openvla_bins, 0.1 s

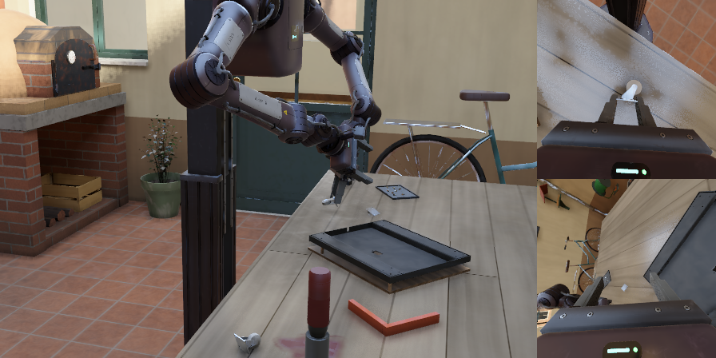R 253 -38 1623, 70 37 61, -8 89 -45, 83. L 207 58 1947, -22 95 20, -18 -24 95, 33. Base. Camera 1367, 1 -97 -26

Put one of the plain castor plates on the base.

128 128 128 128 128 128 100 131 120 119 123 125 131 3 128 128 128
